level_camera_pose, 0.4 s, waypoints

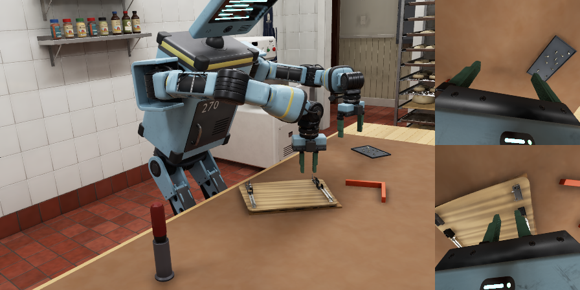R 288 512 1356, -1 100 2, 100 1 -4, 31. L 519 465 1635, 0 100 0, 82 0 57, 109. Base. Camera 1352, -2 29 96, 100 6 0
R572628589499600502600501496031 L630616659500600500582500557109 B500500500

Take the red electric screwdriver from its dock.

R550621566499600502595502469039 L653627677500600499593500537109
